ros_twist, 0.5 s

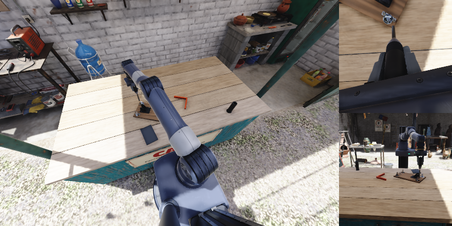R 753 185 955, 14 3 -99, -25 97 0, 32. Base. Camera 11 132 1604, 54 -18 -82, -31 -95 0

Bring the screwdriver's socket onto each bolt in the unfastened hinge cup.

twist: {linear: {x: 0.001, y: -0.001, z: -0.024}, angular: {x: 0.00, y: 0.00, z: 0.00}}
gripper: {position: 0.000}
cmd_vel: {linear: {x: 0.000, y: 0.000}, angular: {z: 0.000}}
